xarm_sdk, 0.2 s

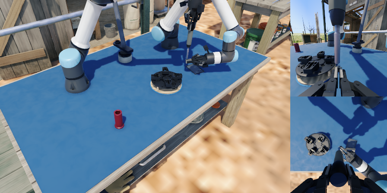R 420 182 339, 2 -1 -100, 0 100 -1, 35. L 432 200 102, -64 -76 -12, -77 64 0, 3. Camera 1108 -781 788, -57 50 -65, 66 75 0
right.set_servo_cartesian([419.7, 182.4, 338.6, -179.2, 1.0, 180.0])
right.set_gripper_position(344)
left.set_servo_cartesian([431.7, 200.1, 102.5, -179.7, -83.1, -130.3])
left.set_gripper_position(31)

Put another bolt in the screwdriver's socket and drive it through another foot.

right.set_servo_cartesian([416.8, 182.9, 333.3, -179.2, 1.1, 180.0])
right.set_gripper_position(253)
left.set_servo_cartesian([431.7, 200.0, 102.5, -179.5, -83.1, -130.5])
left.set_gripper_position(36)
